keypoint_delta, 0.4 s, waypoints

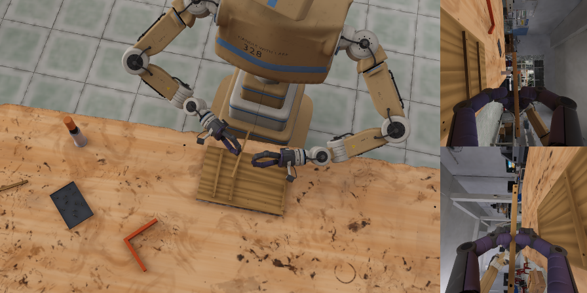R 106 1604 609, 67 0 -74, 1 100 0, 3, tips 0 -11 130, 0 9 130. L 143 1608 582, -100 0 -8, 0 -100 0, 20, tips 0 19 130, 0 -18 131. Base. Camera 1742, 2 93 37, 100 -2 0

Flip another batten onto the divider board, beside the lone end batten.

R502499500500505501500496501t500504498i500495497 L502500500499500501499500501t500500500i500500500 B504461461
